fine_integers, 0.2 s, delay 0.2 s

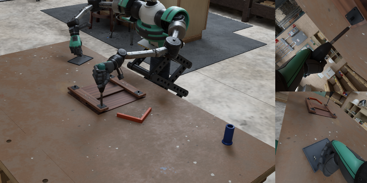R 484 -225 774, -20 12 -97, 62 78 -3, 0, tips 18 37 106, 18 58 108, 6 44 74, -10 40 66, -21 39 59. L 828 466 954, 56 83 -10, -80 56 21, 0, tips 37 -65 102, 20 -35 72, 5 -34 71, -9 -29 69, -21 -28 68. Base. Camera 1723 1672 1714, -60 -65 -47, -75 66 5
48442,-22516,77447,-9658,-27480,-627,0,1777,3681,10592,1834,5760,10824,645,4376,7408,-1024,3988,6619,-2102,3932,5918,82769,46644,95396,-6548,16187,8886,0,3665,-6531,10177,1966,-3543,7174,546,-3378,7147,-871,-2882,6865,-2079,-2773,6758,0,0,0

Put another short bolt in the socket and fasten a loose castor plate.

48430,-22537,77466,-9658,-27484,-634,44,1783,3687,10592,1831,5720,10803,640,4389,7432,-1030,3979,6620,-2151,3941,5839,82980,46431,94913,-6583,16247,8850,0,3368,-7281,9762,2155,-4370,5166,545,-4479,5450,-997,-3975,5060,-2280,-4070,4671,1,-1,0
